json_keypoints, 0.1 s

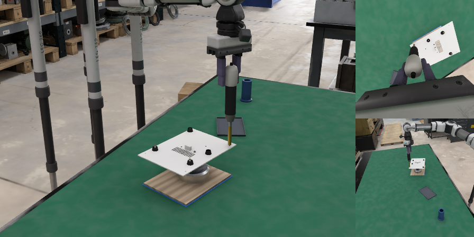R 743 -377 283, 2 -4 -100, -50 -87 2, 34. Base. Camera 1157 -1436 670, -43 81 -40, 88 47 -1
{"arm": {"points": [739.9, -371.6, 402.7, 756.1, -353.1, 282.2, 729.2, -399.9, 283.5]}, "base": [0.0, 0.0, 0.000]}

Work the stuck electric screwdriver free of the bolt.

{"arm": {"points": [742.0, -370.8, 402.7, 746.5, -366.6, 282.4, 735.8, -384.8, 283.2]}, "base": [-0.1, 0.0, 0.000]}
